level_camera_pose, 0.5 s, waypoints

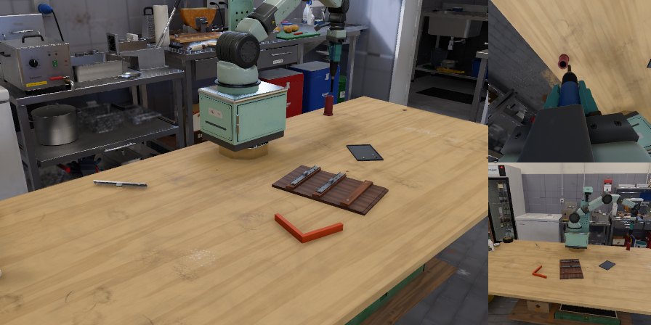R 403 376 2054, 0 100 0, 28 0 -96, 35. Camera 647, 0 40 92, 100 0 0
R601594764500600500528500404035

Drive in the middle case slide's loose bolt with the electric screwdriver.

R604588716500600500495500400000
